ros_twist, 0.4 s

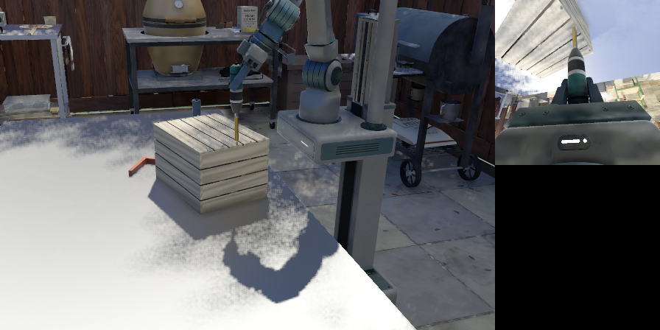R 471 290 364, 55 -14 -83, 25 97 0, 34. Base. Camera 855 1555 662, -30 -88 -37, -95 31 2

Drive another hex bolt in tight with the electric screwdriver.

twist: {linear: {x: 0.001, y: 0.001, z: -0.025}, angular: {x: 0.00, y: 0.00, z: 0.00}}
gripper: {position: 0.000}
cmd_vel: {linear: {x: 0.000, y: 0.000}, angular: {z: 0.000}}
